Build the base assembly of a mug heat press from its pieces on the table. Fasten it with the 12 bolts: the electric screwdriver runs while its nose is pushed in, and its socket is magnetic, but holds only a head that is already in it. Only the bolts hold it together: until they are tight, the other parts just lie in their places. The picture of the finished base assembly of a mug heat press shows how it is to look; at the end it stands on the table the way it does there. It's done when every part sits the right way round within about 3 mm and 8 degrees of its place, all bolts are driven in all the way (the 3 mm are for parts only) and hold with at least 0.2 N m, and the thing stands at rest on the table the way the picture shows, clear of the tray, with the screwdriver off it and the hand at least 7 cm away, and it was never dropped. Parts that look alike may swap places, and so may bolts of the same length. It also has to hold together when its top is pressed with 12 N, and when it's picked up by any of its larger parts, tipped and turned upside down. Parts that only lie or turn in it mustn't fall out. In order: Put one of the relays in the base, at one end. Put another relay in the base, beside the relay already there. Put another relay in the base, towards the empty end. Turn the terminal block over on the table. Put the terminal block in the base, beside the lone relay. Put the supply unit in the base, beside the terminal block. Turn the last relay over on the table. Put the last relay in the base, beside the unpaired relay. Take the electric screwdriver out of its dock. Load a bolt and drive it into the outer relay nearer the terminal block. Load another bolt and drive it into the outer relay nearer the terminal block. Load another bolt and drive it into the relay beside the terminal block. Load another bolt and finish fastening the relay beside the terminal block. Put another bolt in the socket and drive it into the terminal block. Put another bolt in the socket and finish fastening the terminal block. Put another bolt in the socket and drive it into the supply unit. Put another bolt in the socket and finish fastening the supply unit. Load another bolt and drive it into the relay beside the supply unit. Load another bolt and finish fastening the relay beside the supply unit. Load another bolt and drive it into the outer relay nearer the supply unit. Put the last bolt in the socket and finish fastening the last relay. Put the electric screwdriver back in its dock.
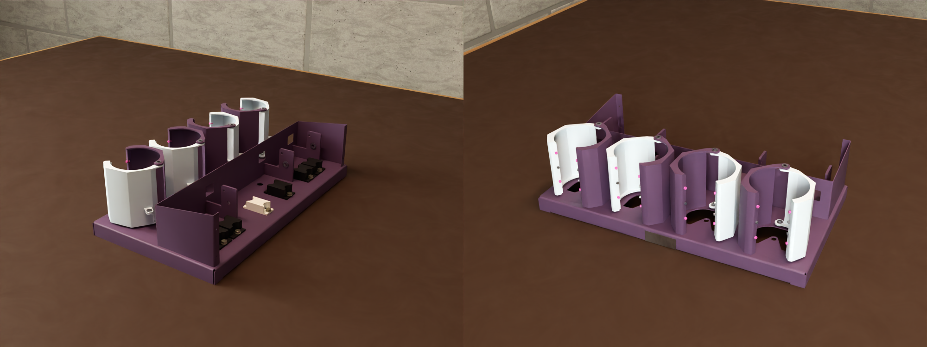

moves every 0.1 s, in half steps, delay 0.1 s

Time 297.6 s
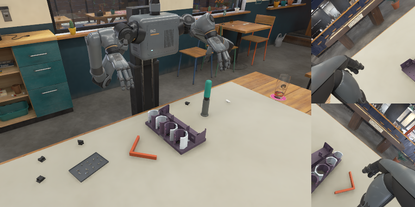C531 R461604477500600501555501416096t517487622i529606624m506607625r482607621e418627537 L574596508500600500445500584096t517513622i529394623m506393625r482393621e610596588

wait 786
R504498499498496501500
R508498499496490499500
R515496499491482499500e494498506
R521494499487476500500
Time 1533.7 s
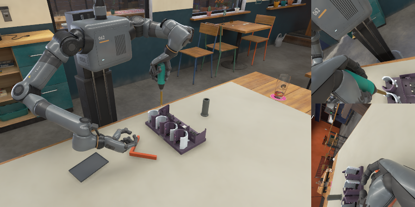C531 R471650435564500577566552445002t518533607i525560609m506544574r487540566e352609459 L506605487507599489592490462028t517475623i526430624m506431624r486457556e541570560

R497484467463490528500 L544546578500488500500i501512497m499512496
R507484472456488532500 L540558571501488502500i501512497m499512496
R512488475452488534500 L532570563503486501500i501512497m499512496
R514490474450488534500 L525572548502488499500i501512497m499512495
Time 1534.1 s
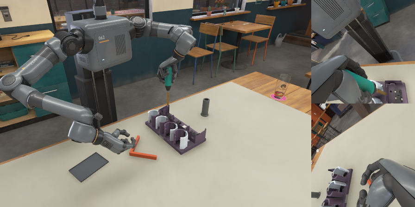C531 R470648427554535576559549436002t518533607i525560609m506544574r487540566e352594447 L515616503507599490595490471028t517475623i526430624m506431624r486457556e543572582

R514494474450488532500 L518568534500490500500i501512497m499512495
R512498475449488530500 L510556522500492500500i501512497m499512496e495510529
R513500476449488529500 L505540513500494500500i501512497m499512496
R514500478446488527500 L502520506500496500500i501512497m499512496
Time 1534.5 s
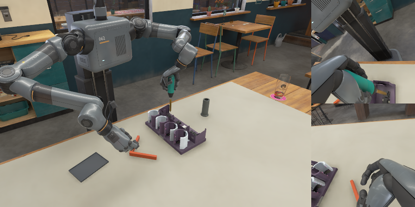C531 R473649421534572560556536425002t518533607i525560609m506544574r487540566e357583438 L519631510508599491597490478028t517475623i526430624m506431624r486457556e541576592

R514500478446486527500 L500506500i501512497m499512496
R512508481445486525500 Li501512497m499512496
R514510485447488523500 Li501512497m499512496
R511512490452490521500 Li501512497m499512495
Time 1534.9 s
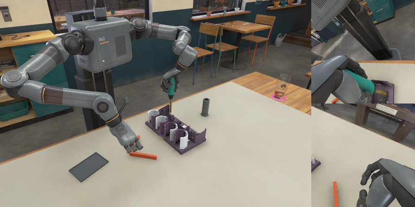C531 R475651416513595528558516420002t518533607i525560609m506544574r487540566e363586435 L519633510508599491597490479028t517475623i526430624m506431624r486457556e541577593

R508512493461490516500 Li501512497m499512495
R504512494472494512500 Li501512497m499512496
R501508497481496507500 L498498501i501512497m499512496
R499504498491498503500 Li501512497m499512496
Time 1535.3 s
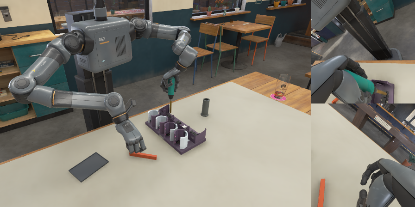C531 R476653413501600503562502421002t518533607i525560609m506544574r487540566e369592435 L519633510508599491597490479028t517475623i526430624m506431624r486457556e541577593

Li501512497m499512496
Li501512497m499512496
Li501512497m499512496
Li501512497m499512495
Li501512497m499512495
Li501512497m499512496
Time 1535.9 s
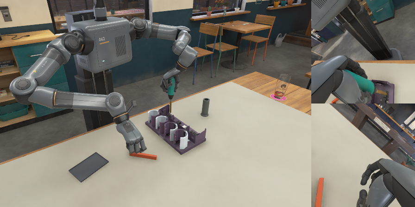C531 R476653413500600501562500422002t518533607i525560609m506544574r487540566e370593435 L519633510508599491597490479028t517475623i526430624m506431624r486457556e541577593

Li501512497m499512496
Li501512497m499512496
Li501512497m499512496
Li501512497m499512496
Li501512497m499512496
Li501512497m499512495
Li501512497m499512495
Li501512497m499512496
Li501512497m499512496
Li501512497m499512496
Li501512497m499512496
Li501512497m499512496
Li501512497m499512496
Li501512497m499512495
Li501512497m499512495
Li501512497m499512496
Li501512497m499512496
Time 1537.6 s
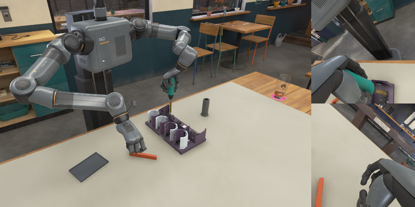C531 R476653413500600501562500422002t518533607i525560609m506544574r487540566e370593435 L519633510508599491597490479028t517475623i526430624m506431624r486457556e541577593

Li501512497m499512496
Li501512497m499512496
Li501512497m499512496
Li501512497m499512496
Li501512497m499512496
Li501512497m499512495
Li501512497m499512495
Li501512497m499512496
Li501512497m499512496
Li501512497m499512496
Li501512497m499512496
Li501512497m499512496
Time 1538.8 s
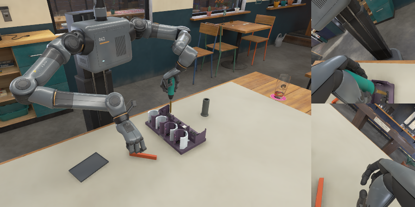C531 R476653413500600501562500422002t518533607i525560609m506544574r487540566e370593435 L519633510508599491597490479028t517475623i526430624m506431624r486457556e541577593

Li501512497m499512496
Li501512497m499512496
Li501512497m499512495
Lt504473491i501512497m499512495
Li501512497m499512496
Li501512497m499512496
Lt503473491i501512497m499512496
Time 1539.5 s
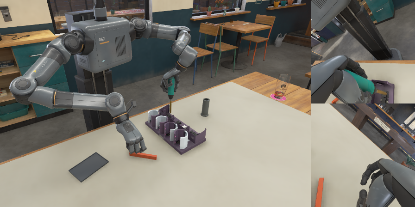C531 R476653413500600501562500422002t518533607i525560609m506544574r487540566e370593435 L519633510508599491597490479028t518475623i526430624m506431624r486457556e541577593

Li501512497m499512496
Li501512497m499512496
Li501512497m499512496
Li501512497m499512496
Li501512497m499512496
Li501512497m499512496
Lt502473491i501512497m499512495
Li501512497m499512495
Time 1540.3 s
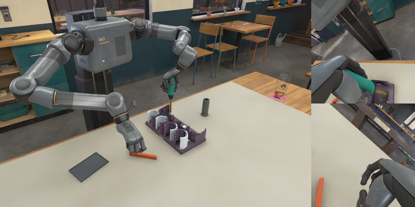C531 R476653413500600501562500422002t518533607i525560609m506544574r487540566e370593435 L519633510508599491597490479028t518475623i526430624m506431624r486457556e541577593

Li501512497m499512496
Li501512497m499512496
Li501512497m499512496
Li501512497m499512495
Li501512497m499512495
Li501512497m499512495
Li501512497m499512496
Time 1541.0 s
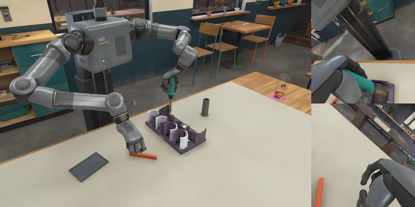C531 R476653413500600501562500422002t518533607i525560609m506544574r487540566e370593435 L519633510508599491597490479028t517475623i526430624m506431624r486457556e541577593

Li501512497m499512496
Li501512497m499512496
Li501512497m499512496
Li501512497m499512496
Li501512497m499512495
Li501512497m499512495
Li501512497m499512495
Li501512497m499512496
Li501512497m499512496
Li501512497m499512496
Li501512497m499512496
Li501512497m499512496
Li501512497m499512496
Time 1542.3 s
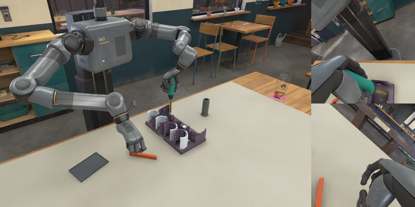C531 R476653413500600501562500422002t518533607i525560609m506544574r487540566e370593435 L519633510508599491597490479028t517475623i526430624m506431624r486457556e541577593

Li501512497m499512495
Li501512497m499512495
Li501512497m499512496
Li501512497m499512496
Li501512497m499512496
Li501512497m499512496
Li501512497m499512496
Li501512497m499512496
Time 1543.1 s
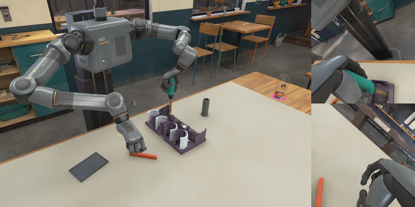C531 R476653413500600501562500422002t518533607i525560609m506544574r487540566e370593435 L519633510508599491597490479028t517475623i526430624m506431624r486457556e541577593

Li501512497m499512495
Li501512497m499512495
Li501512497m499512496
Li501512497m499512496
Li501512497m499512496
Li501512497m499512496
Li501512497m499512496
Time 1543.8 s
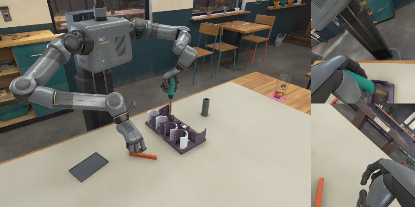C531 R476653413500600501562500422002t518533607i525560609m506544574r487540566e370593435 L519633510508599491597490479028t517475623i526430624m506431624r486457556e541577593

Li501512497m499512496
Li501512497m499512495
Li501512497m499512495
Li501512497m499512496
Li501512497m499512496
Li501512497m499512496
Li501512497m499512496
Li501512497m499512496
Li501512497m499512496
Li501512497m499512496
Li501512497m499512495
Li501512497m499512495
Li501512497m499512496
Li501512497m499512496
Li501512497m499512496
Li501512497m499512496
Li501512497m499512496
Li501512497m499512496
Li501512497m499512496
Li501512497m499512496
Li501512497m499512495
Li501512497m499512495
Li501512497m499512496
Li501512497m499512496
Li501512497m499512496
Li501512497m499512496
Li501512497m499512496
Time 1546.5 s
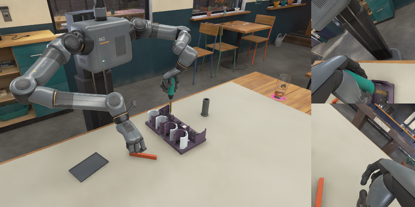C531 R476653413500600501562500422002t518533607i525560609m506544574r487540566e370593435 L519633510508599491597490479028t517475623i526430624m506431624r486457556e541577593

Li501512497m499512496
Li501512497m499512496
Li501512497m499512496
Li501512497m499512495
Li501512497m499512495
Li501512497m499512496
Li501512497m499512496
Li501512497m499512496
L500500500i501512497m499512496
L500504500i501512497m499512496
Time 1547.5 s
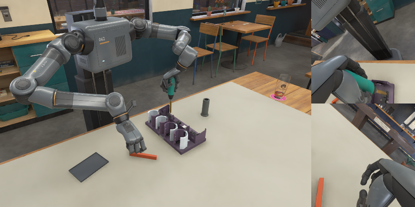C531 R476653413500600501562500422002t518533607i525560609m506544574r487540566e370593435 L519633510508599491597490479028t517475623i526430624m506431624r486457556e541577593

L498508501i501512497m499512496
L498512501i501512497m499512496
L501512502i501512497m499512496
L501508502i501512497m499512495
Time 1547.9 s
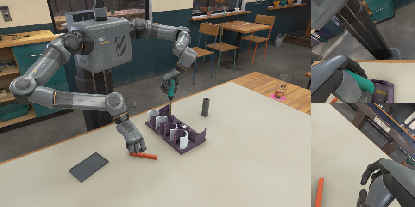C531 R476653413500600501562500422002t518533607i525560609m506544574r487540566e370593435 L519635510508599491597490479028t517475623i526430624m506431624r486457556e540578593

L498504501i501512497m499512495
L498502501i501512497m499512496
Li501512497m499512496
L500500500i501512497m499512496
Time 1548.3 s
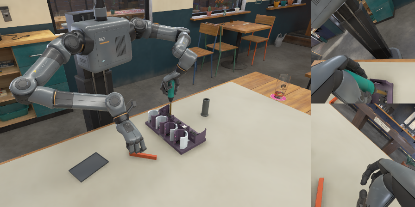C531 R476653413500600501562500422002t518533607i525560609m506544574r487540566e370593435 L519637510508599491597490479028t517475623i526430624m506431624r486457556e540579593

L501500502i501512497m499512496
L499498504i501512497m499512496
L496496501i501512497m499512496
L495498498i501512497m499512496
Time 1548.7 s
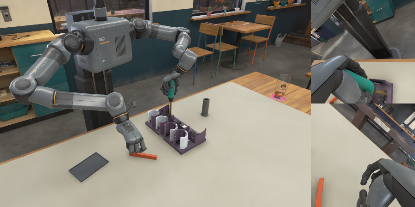C531 R476654413500600501562500422002t518533607i525560609m506544574r487540566e370593435 L519637510508599491597490479028t517475623i526430624m506431624r486457556e540579593

L499498496i501512497m499512495
L504498499i501512497m499512495
L503498503i501512497m499512496
L500498506i501512497m499512496
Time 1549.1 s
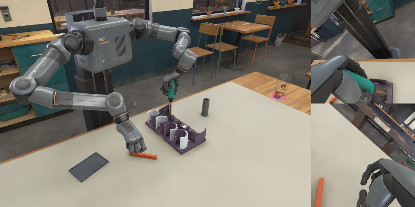C531 R476653413500600501562500422002t518533607i525560609m506544574r487540566e370593435 L519637510508599491597490479028t517474623i526430624m506431624r486457556e540579593

L496496501i501512497m499512496
L495496498i501512497m499512496
L501498496i501512497m499512496
L504498499i501512497m499512496
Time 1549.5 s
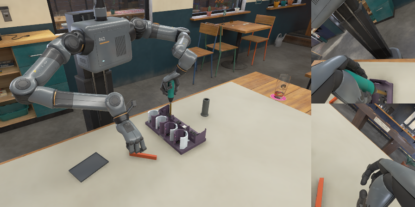C531 R476653413500600501562500422002t518533607i525560609m506544574r487540566e370593435 L519637510508599491597490480028t517475623i526430624m506431624r486457556e540579593

L501498502i501512497m499512495
L498498505i501512497m499512495
L499500503i501512497m499512495
L499502498i501512497m499512496
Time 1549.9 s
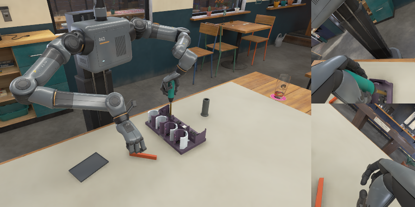C531 R476653413500600501562500422002t518533607i525560609m506544574r487540566e370593435 L519638510508599491597490479028t517475623i526430624m506431624r486457556e540579593

Li501512497m499512496
Li501512497m499512496
Li501512497m499512496
Li501512497m499512496
